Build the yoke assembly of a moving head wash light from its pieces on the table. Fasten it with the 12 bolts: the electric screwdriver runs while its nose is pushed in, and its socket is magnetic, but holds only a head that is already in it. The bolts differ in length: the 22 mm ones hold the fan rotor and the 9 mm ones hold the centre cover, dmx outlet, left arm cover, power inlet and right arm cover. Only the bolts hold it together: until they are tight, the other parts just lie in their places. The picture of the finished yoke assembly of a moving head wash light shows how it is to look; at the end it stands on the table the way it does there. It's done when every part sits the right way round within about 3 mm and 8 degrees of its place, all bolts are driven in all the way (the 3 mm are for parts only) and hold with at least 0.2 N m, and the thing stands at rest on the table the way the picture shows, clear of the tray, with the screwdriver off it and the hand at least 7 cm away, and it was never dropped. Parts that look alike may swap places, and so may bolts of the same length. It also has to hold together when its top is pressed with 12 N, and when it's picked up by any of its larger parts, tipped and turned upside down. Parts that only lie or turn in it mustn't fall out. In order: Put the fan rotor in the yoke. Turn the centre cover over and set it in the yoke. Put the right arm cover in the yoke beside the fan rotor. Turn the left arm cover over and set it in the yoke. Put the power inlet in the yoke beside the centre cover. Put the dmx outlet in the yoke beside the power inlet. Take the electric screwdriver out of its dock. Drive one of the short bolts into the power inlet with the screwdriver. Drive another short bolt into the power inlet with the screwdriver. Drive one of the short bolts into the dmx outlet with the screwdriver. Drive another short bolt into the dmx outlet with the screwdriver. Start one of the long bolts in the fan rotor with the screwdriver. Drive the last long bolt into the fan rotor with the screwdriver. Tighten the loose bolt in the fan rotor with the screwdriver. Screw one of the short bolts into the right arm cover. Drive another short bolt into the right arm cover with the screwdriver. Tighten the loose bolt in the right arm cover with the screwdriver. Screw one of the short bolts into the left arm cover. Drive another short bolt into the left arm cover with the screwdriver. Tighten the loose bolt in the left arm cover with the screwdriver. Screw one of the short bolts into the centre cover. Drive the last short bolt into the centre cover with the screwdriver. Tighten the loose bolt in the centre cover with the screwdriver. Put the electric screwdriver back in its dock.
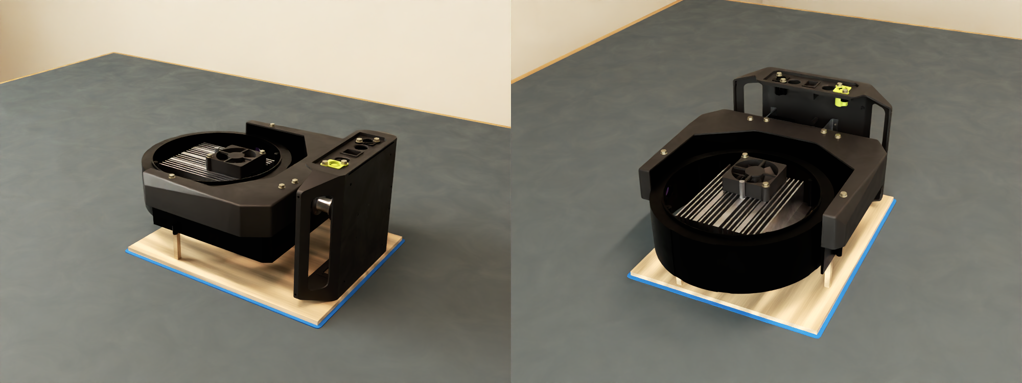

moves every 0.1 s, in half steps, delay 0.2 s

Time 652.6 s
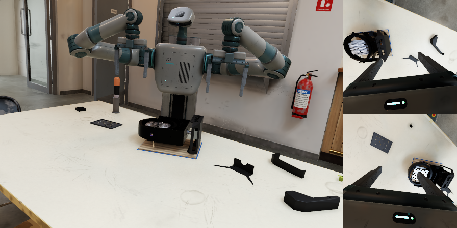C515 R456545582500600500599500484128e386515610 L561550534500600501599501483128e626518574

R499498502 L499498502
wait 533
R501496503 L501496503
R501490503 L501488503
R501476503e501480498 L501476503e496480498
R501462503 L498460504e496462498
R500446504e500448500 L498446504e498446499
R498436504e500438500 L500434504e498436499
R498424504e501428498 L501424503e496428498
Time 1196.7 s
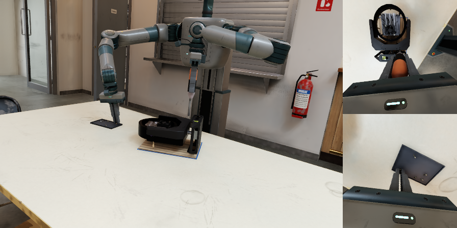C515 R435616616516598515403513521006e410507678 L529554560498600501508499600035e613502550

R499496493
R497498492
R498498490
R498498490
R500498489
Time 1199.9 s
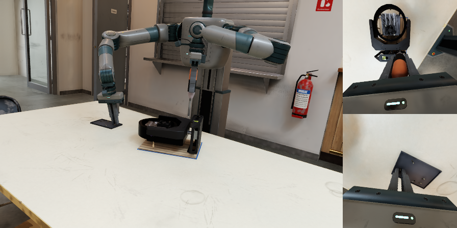C515 R434616611517598514403514521010e412507675 L529554560498600501508499600035e613502550

R503498503498500504500
R503498503495500506500
R502500505491498511500
R499500506487496514500
R499500508484496517500
R499500508484496517500
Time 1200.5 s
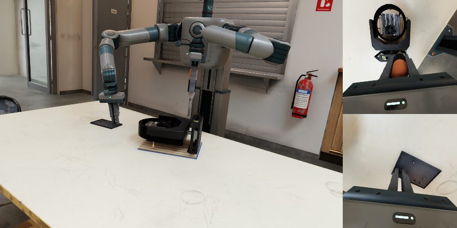C515 R434616612511599510402509519010e411506676 L529554560498600501508499600035e613502550

R501500507484496515500
R501500507488496512500
R500500504492498507500
R501500503
R501502503499500502500
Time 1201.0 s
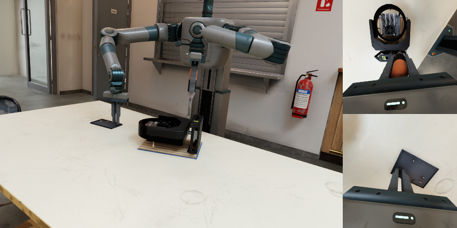C515 R434617613501600500401501516010e409503680 L529554560498600501508499600035e613502550

R501504503
hold
hold
R501500503500500500490
hold
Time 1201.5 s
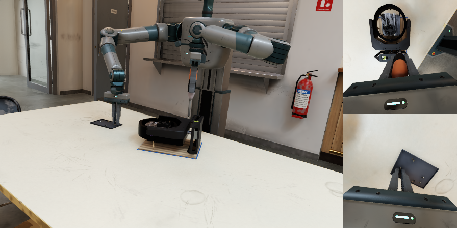C515 R434617613500600500401500516010e409503680 L529554560498600501508499600035e613502550

hold
hold
hold
hold
hold
hold
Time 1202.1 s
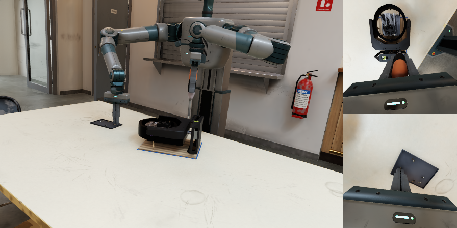C515 R434617613500600500401500516001e409503679 L529554560498600501508499600035e613502550

hold
hold
hold
hold
hold
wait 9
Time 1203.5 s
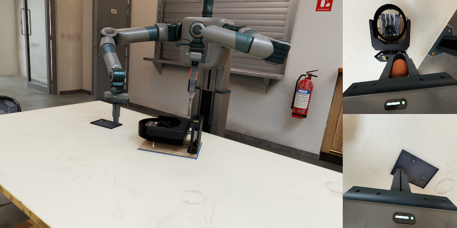C515 R434617613500600500401500516001e409503679 L529554560498600501508499600035e613502550

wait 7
L499498502
L497506503
L494514504
L491520505
L491518505
